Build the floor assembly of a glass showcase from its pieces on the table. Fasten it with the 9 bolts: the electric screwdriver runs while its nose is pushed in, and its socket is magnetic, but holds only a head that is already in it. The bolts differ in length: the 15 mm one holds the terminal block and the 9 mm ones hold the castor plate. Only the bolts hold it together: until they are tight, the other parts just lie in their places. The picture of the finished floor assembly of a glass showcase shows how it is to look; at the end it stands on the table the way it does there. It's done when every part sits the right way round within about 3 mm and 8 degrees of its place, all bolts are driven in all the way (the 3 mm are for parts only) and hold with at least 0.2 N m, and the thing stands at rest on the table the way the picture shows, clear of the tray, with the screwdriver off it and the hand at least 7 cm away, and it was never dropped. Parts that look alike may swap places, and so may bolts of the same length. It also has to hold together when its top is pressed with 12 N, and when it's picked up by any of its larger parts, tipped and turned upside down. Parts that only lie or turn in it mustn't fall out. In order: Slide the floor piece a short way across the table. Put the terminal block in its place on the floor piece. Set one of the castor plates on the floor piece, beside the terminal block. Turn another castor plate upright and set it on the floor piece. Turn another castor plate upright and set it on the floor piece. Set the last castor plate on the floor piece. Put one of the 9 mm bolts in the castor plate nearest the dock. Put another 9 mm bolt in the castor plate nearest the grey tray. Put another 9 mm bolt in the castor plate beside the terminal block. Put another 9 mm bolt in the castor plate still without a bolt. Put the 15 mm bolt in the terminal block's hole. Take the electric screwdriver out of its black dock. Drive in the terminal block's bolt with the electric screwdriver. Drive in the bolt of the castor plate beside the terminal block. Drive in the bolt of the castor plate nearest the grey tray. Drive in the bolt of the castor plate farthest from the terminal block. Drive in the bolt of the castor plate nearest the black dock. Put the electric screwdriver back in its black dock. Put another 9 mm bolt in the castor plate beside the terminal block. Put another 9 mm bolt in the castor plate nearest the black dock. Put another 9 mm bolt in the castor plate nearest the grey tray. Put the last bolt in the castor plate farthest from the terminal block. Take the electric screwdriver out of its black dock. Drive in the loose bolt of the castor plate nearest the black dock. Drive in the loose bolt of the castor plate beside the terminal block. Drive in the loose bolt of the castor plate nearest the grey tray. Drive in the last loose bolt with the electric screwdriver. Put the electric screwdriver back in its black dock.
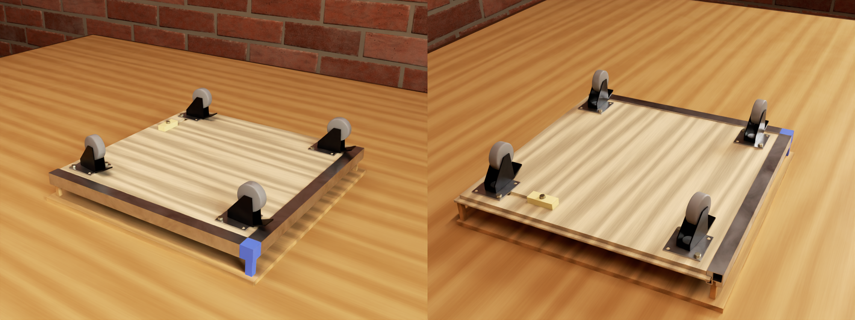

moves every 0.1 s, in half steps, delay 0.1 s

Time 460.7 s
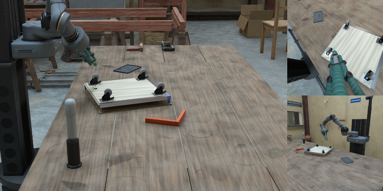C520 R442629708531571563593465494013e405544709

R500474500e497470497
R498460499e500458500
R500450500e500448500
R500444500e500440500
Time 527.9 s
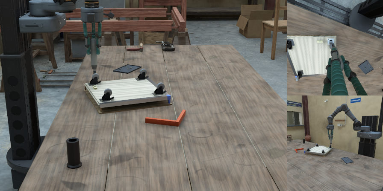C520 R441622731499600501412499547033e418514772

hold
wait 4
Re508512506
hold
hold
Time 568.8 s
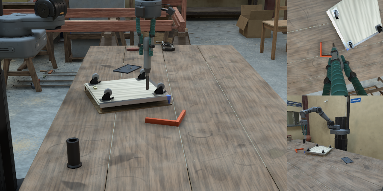C520 R504606660498600501449498586033e450519678

R525502587501520498500
R522512577501518498500
R518522564501514498500
R512530546500510500500
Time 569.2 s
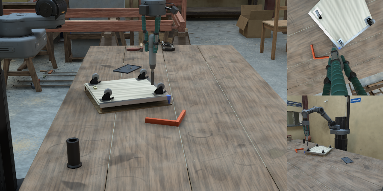C520 R509608678499600501462498592033e453520689

R506534528500506500500
R503532513
R500528503
R498520499
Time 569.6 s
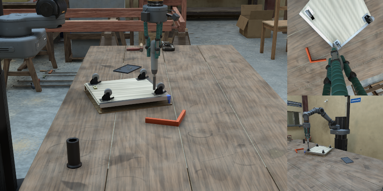C520 R510616684499600501465499594033e456523694

R500510500
hold
R500498500
hold
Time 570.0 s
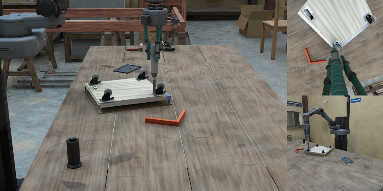C520 R510618684499600501465498594033e456524694

hold
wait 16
R500498500500496500500
R500498503500490500500
R500498503500480500500
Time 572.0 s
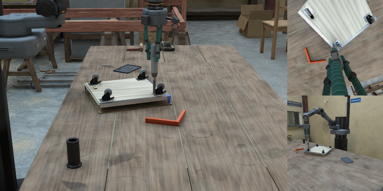C520 R510618684499600501463498593033e456524694

R501500506500474500500
R501500506500474500500
R502500504500476500500
R500500503500482500500
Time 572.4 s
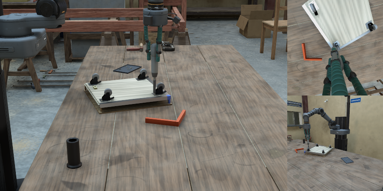C520 R511618685499600501449498586033e457524694

R502500501500488500500
R502502501
R499502502
R497502500
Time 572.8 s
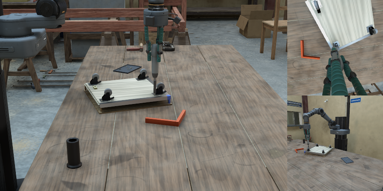C520 R511619685499600501440498580033e457524694

R497502500
R500502500
R500502500
R500504500
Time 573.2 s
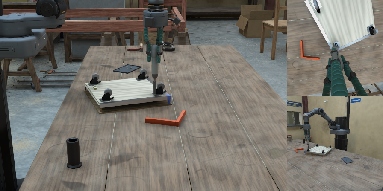C520 R511620685499600501440499580033e457525694

R498504499
R497496500
hold
R500498500
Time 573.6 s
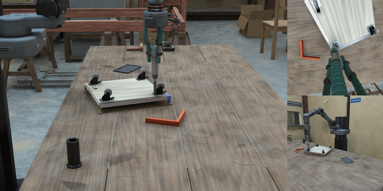C520 R511620685499600501440499580033e457524694

hold
hold
hold
hold
R497498500500490500500
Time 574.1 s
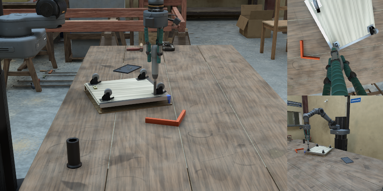C520 R511620685499600501440499580033e457525694

R497498500500478500500
R498500499500474503500
R500500500500472503500
R497500500500470500500
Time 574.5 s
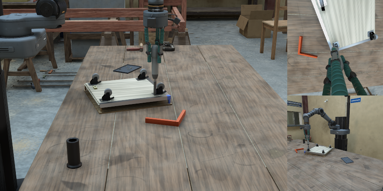C520 R511620685499600501428498570033e457524694

R497502500500470500500
R498500499499472502500
R500500500500472503500
R498500499500472503500
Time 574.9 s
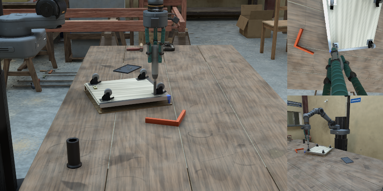C520 R511620685499600501414499552033e457524693

R497500500500472500500
R497500500500480500500
hold
hold
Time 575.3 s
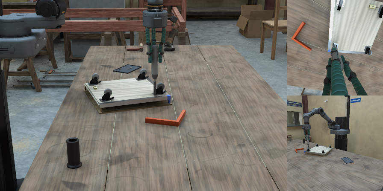C520 R511620685500600501407499536033e457523693

hold
hold
hold
hold
hold
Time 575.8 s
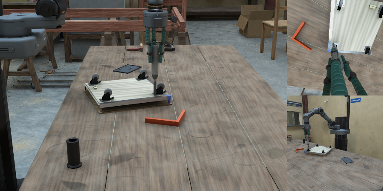C520 R511620685499600501407499537033e457524693

R500496500
R500494500
R498490499
R498484499
R500474500499500502500
